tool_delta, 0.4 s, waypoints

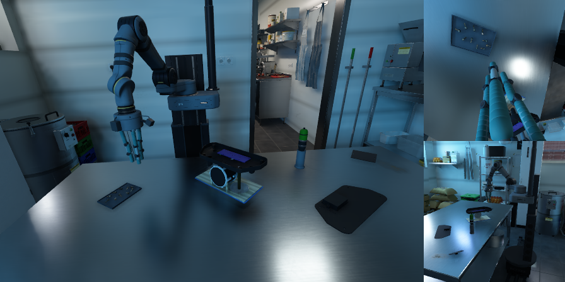R -331 370 761, 1 100 0, -53 0 85, 30. Base. Camera 512, -2 37 93, 100 5 0

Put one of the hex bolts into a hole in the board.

R624554524499501534501 B500500500
